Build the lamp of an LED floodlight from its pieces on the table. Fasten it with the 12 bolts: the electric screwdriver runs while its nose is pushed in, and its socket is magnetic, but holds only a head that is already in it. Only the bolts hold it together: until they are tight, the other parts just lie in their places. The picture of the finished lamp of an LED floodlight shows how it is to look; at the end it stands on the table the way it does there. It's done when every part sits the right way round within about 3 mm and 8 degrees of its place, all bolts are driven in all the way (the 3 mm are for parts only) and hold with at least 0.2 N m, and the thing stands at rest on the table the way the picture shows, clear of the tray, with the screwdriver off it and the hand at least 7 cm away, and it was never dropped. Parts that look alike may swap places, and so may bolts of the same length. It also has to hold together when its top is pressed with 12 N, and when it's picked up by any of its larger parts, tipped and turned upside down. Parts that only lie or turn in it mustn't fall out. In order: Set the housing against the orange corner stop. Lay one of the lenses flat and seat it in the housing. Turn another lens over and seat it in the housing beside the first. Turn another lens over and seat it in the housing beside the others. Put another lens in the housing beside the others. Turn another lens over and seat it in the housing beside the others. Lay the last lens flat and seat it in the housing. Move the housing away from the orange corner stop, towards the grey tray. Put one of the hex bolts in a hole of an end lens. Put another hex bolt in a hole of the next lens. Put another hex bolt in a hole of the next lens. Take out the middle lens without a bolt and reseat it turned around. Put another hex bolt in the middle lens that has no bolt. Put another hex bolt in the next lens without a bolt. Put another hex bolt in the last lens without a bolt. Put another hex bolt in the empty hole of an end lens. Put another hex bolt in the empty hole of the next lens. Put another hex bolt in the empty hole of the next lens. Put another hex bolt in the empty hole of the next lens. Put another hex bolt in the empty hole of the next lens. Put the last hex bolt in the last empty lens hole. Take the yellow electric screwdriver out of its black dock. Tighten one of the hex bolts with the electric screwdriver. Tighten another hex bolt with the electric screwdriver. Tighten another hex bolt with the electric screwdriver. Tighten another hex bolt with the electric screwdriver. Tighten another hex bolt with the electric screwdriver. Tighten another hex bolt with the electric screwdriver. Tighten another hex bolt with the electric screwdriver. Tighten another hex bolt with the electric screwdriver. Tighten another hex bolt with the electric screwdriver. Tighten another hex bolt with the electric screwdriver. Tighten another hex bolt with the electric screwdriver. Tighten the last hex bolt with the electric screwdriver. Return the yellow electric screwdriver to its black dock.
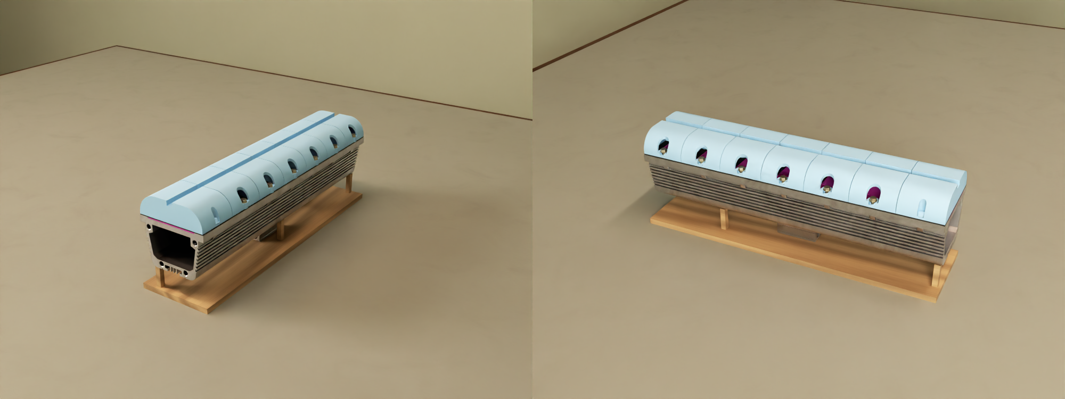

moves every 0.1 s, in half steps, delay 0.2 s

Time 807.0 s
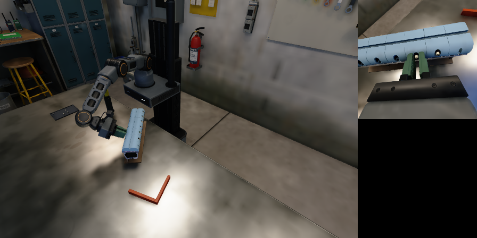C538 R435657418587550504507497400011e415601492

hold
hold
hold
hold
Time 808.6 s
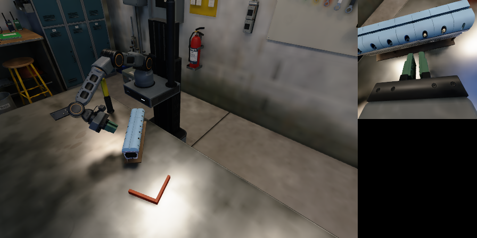C538 R417656428580560495495497400011e407586501

R417514553504516519500
R416512550504516519500
R416512550504516519500
R416514550505516518500
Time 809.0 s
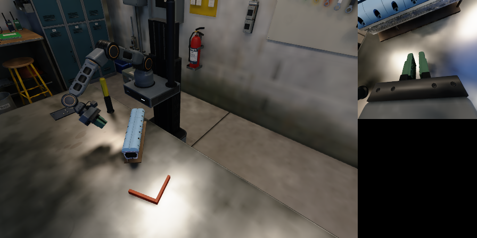C538 R399659439570570487484498401011e401579509

R416516550507516519500
R416516550507516519500
R415516552507516519500
R415514552508516517500
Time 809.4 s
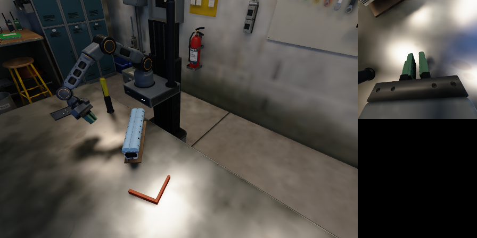C538 R380662451557580482472498404011e395575516

R415514552508516517500
R414514553508516517500
R415514552509516518500
R414516551509516518500
